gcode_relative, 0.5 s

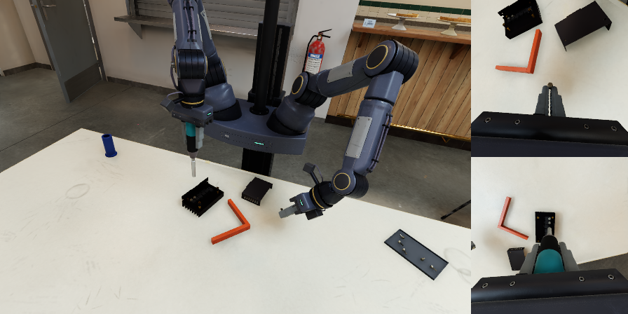R 452 -87 1010, 2 0 -100, -18 -98 0, 33. L 461 220 836, -4 -62 -78, -76 53 -38, 3. Base. Camera 1037 223 1420, -78 -24 -57, -33 94 6

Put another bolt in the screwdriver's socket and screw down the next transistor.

T1 G91 G1 X0.3 Y4.9 Z0.4 A-0.1 B0.1 C1.3 S0.2
T2 G91 G1 X13.2 Y-111.3 Z9.5 A-3.2 B21.3 C10.0 S0.0
